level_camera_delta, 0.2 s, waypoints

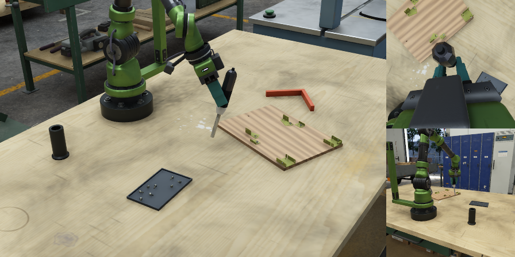R 61 583 1224, 41 91 -3, 7 -6 -100, 28. Camera 1503, -1 48 88, 100 2 0

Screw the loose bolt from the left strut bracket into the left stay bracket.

R522504523498470495472
